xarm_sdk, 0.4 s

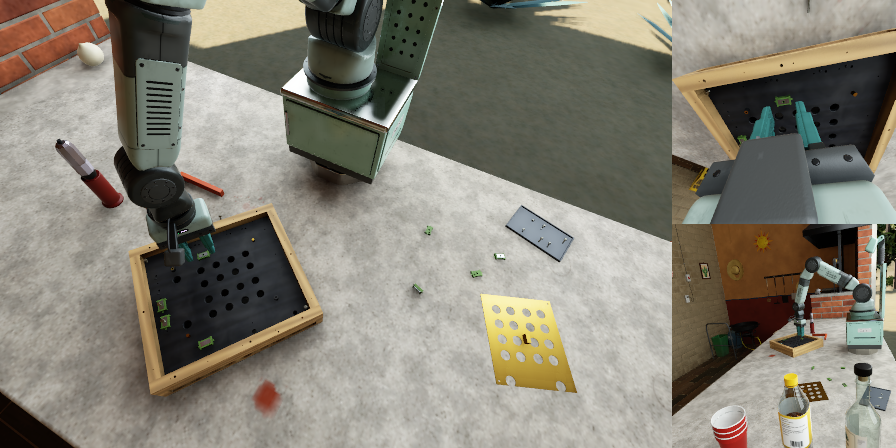R 450 -115 83, 0 0 -100, -80 61 -1, 33. Camera 604 231 644, -51 -19 -84, -44 89 6
arm.set_servo_cartesian([450.2, -114.9, 83.4, -179.7, 0.0, -127.3])
arm.set_gripper_position(299)

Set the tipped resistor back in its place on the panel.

arm.set_servo_cartesian([450.2, -114.9, 76.0, -179.7, 0.0, -127.8])
arm.set_gripper_position(296)
